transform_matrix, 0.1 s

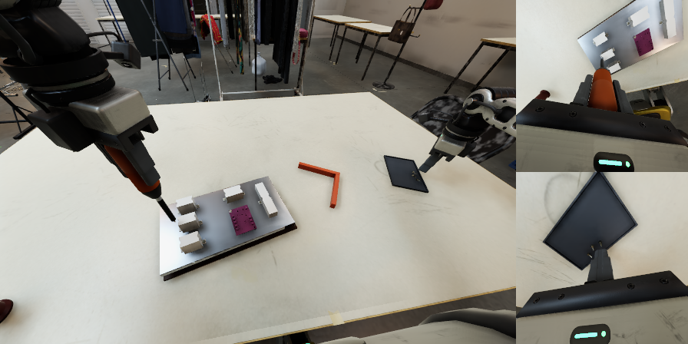R 424 -587 38, 0 0 -100, 57 -82 0, 0. L 325 141 229, 1 0 -100, -48 -88 -1, 34. Base. Head -8 46. Camera 120 -12 418, 69 -10 -72, -15 -99 0
right matrix: 0.824 0.567 -0.001 0.424 0.567 -0.824 0.000 -0.587 -0.001 0.000 -1.000 0.038; gripper: 0.000
left matrix: 0.877 -0.480 0.005 0.325 -0.480 -0.877 0.004 0.141 0.003 -0.007 -1.000 0.229; gripper: 0.034
base: 0.000 0.000 0.000
head: -0.146 0.804

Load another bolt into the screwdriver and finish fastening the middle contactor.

left matrix: 0.877 -0.480 0.006 0.326 -0.480 -0.877 0.004 0.142 0.003 -0.007 -1.000 0.224; gripper: 0.000
